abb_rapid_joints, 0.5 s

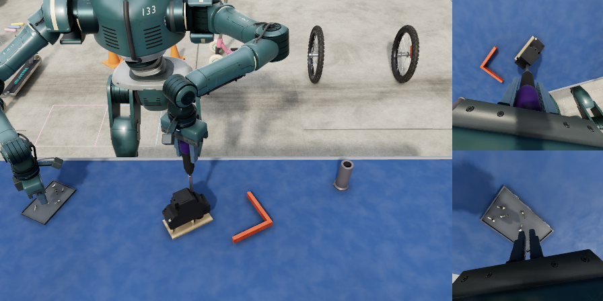R joints 53 48 -68 89 -114 84 -82, 479 -278 50, 0 0 -100, 87 50 0, 9. L joints 101 39 -98 91 -81 89 20, 500 182 262, 0 0 -100, -53 -85 0, 35. Torso joints 409. Base. Camera 1233 290 1035, -69 -1 -72, 0 100 -1
T_ROB_R: MoveAbsJ [53.4,47.7,-67.5,89.1,-113.8,83.9,-81.9], vmax, fine, tool0;
T_ROB_R: g_MoveTo 9.1;
T_ROB_L: MoveAbsJ [101.3,38.6,-97.6,91.5,-81.2,89.1,20.1], vmax, fine, tool0;
T_ROB_L: g_MoveTo 35.2;
Set_torso [409.2];
Set_base [0.0,0.0,0.0];

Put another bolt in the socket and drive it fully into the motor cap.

T_ROB_R: MoveAbsJ [51.2,46.0,-69.6,89.8,-116.2,81.3,-83.5], vmax, fine, tool0;
T_ROB_R: g_MoveTo 9.5;
T_ROB_L: MoveAbsJ [101.0,38.7,-97.8,91.6,-81.5,88.8,20.2], vmax, fine, tool0;
T_ROB_L: g_MoveTo 0.0;
